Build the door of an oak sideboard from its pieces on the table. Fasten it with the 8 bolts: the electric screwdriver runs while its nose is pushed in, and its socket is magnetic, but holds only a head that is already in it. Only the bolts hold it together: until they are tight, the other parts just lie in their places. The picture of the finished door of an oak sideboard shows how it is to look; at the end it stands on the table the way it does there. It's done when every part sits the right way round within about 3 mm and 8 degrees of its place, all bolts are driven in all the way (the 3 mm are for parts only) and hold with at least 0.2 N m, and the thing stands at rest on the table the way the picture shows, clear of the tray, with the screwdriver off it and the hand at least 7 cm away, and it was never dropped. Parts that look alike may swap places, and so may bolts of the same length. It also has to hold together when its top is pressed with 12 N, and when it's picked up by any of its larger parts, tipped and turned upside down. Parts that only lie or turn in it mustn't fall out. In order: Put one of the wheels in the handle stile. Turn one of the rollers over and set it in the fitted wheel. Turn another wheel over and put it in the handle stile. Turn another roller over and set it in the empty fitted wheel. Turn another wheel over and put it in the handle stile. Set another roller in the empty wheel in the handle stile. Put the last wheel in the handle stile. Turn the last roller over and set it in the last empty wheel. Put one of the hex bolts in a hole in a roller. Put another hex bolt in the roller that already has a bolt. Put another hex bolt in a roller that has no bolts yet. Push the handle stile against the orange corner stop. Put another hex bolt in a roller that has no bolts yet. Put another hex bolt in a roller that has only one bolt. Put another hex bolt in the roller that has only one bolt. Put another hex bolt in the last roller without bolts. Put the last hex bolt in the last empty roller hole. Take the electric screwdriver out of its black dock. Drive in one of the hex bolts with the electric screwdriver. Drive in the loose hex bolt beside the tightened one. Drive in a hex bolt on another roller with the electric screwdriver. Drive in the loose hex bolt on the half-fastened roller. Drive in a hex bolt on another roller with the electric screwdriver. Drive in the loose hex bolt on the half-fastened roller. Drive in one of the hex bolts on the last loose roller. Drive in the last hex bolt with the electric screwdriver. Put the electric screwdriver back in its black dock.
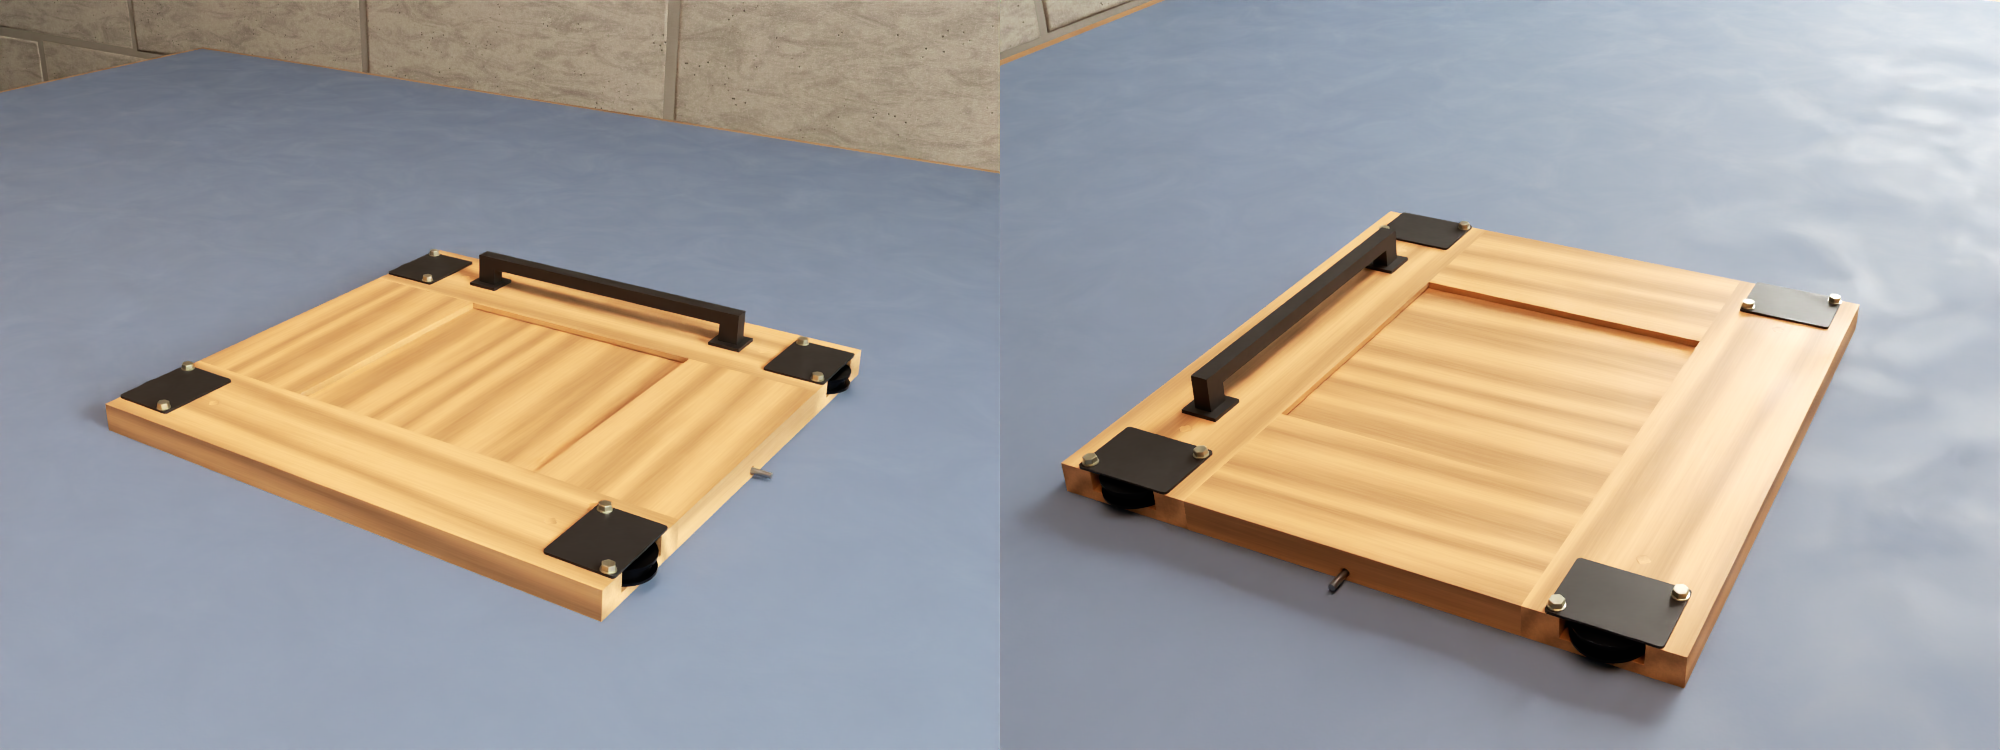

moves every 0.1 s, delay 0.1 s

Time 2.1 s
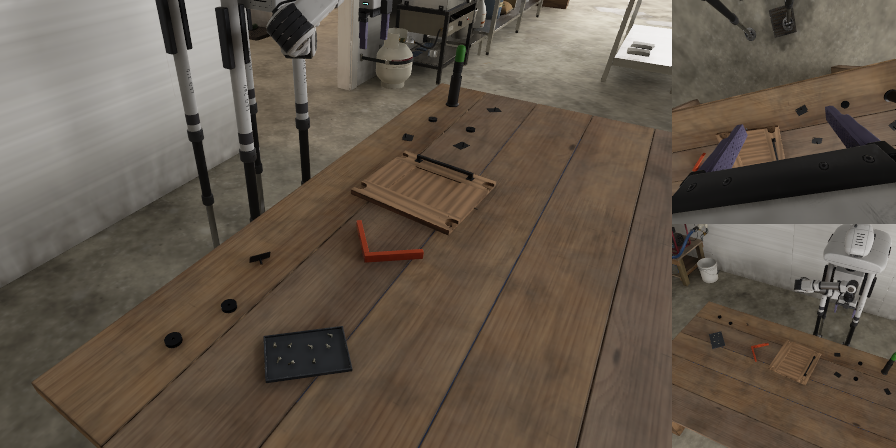C537 R530595597500600500556500583110e475569534

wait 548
R501501501500500500460
R508508504500500500460e497488504
R516517508500500500460e502483506
R526526512
R534532516500500500460e537504502
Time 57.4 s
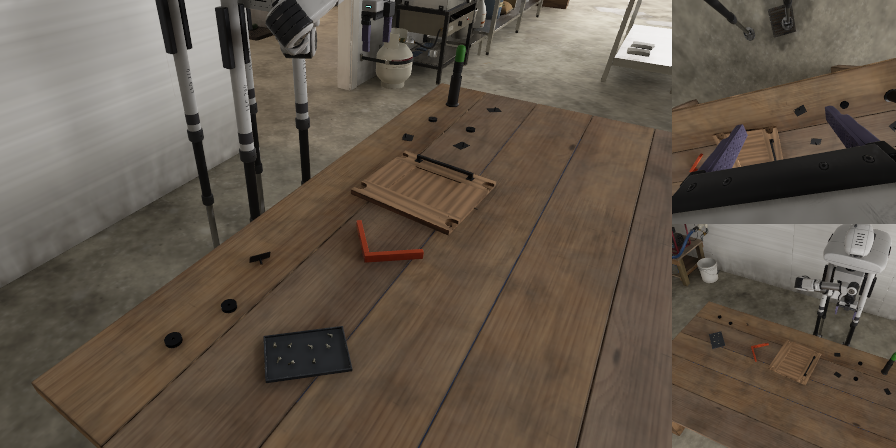C537 R534599599499600500556501583096e477564535

R538536518500500499460
R538538519500500499467
R538538519
R538539519
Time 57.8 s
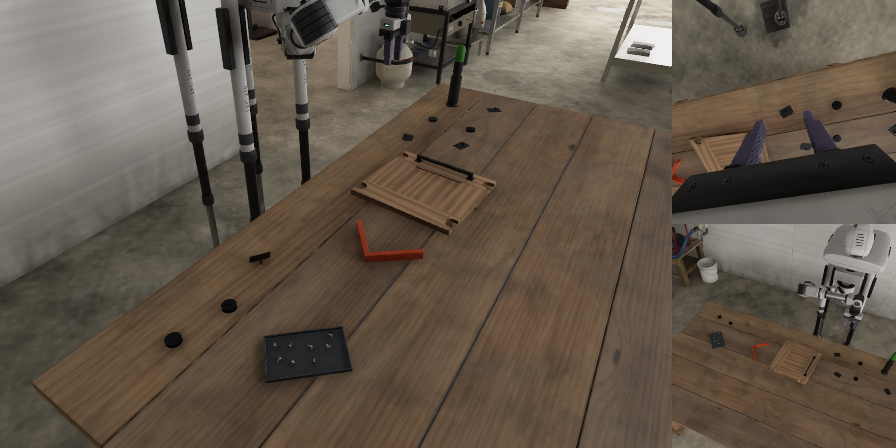C537 R549614606499600499556501583041e495567538

R538540520
R537540521
R537539521
R536538519
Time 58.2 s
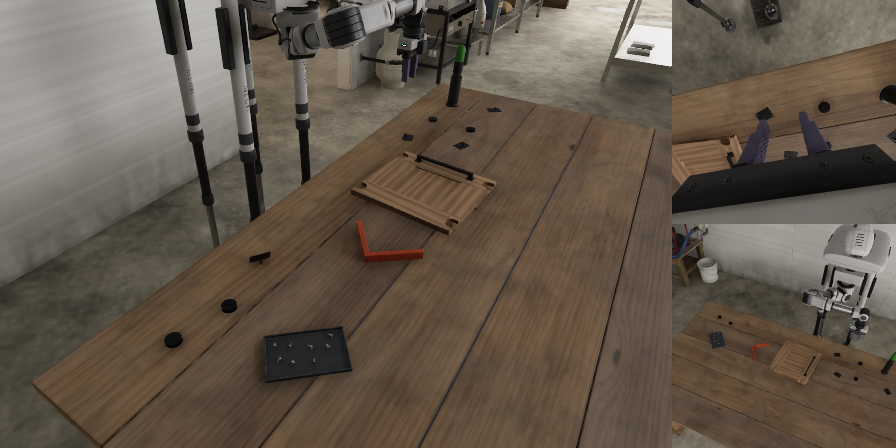C537 R564631614499600499556501583042e513572543

R536537518
R534535517
R530529515
R524523512
